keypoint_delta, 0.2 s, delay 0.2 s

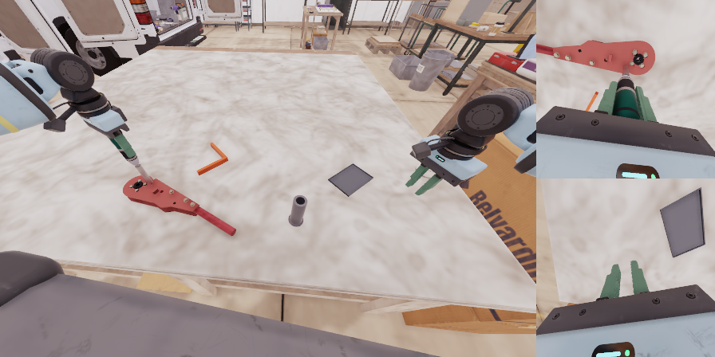R 388 367 290, -1 100 0, -37 0 93, 19. L -412 337 401, 0 100 -1, -86 1 52, 30. Base. Head 10 49. Camera 519, 0 76 66, 100 0 0

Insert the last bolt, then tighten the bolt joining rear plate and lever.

R500500500 L500507500525499484474500516 B500500500
